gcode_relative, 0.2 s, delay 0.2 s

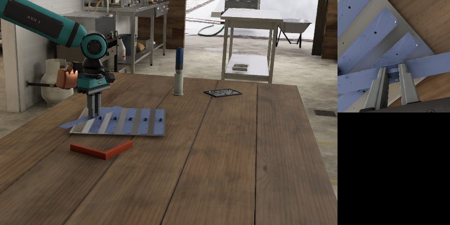R 659 100 61, -1 0 -100, -54 -84 1, 17. Base. Camera 839 -1360 502, 4 96 -29, 100 -4 3

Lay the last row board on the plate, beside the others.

G91 G1 X-8.7 Y24.7 Z1.5 A0.3 B0.1 C7.8 S0.0
